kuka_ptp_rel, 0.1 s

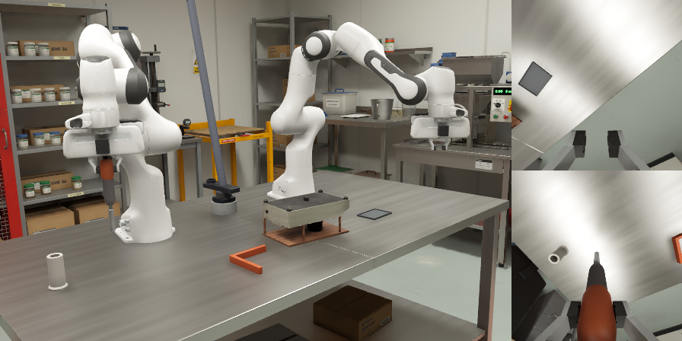R joints -10 -43 -34 157 -24 63 5, 299 -601 1061, 1 1 -100, 49 87 1, 34. L joints 7 10 -25 120 5 51 -67, 599 535 1010, 0 0 -100, 71 71 0, 24. Camera 1541 -1150 1297, -75 64 -19, 65 76 -3

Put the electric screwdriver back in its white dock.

R: PTP_REL {A1 0.02, A2 1.94, A3 -2.85, A4 -1.98, A5 -0.77, A6 -0.62, A7 -2.60}
R: GRIP(0.2)
